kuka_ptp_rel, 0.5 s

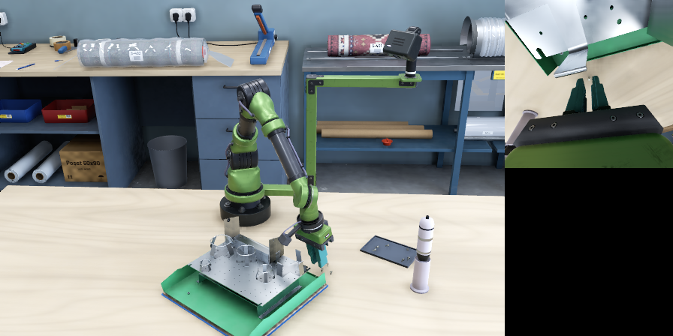R joints -18 31 16 108 -6 51 -126, 314 246 45, -15 17 -97, -65 -76 -3, 15. Camera 1553 246 907, -90 -13 -42, -12 99 -4

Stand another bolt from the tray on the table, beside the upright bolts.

PTP_REL {A1 -2.17, A2 -0.44, A3 -0.28, A4 0.54, A5 0.25, A6 -1.18, A7 4.72}
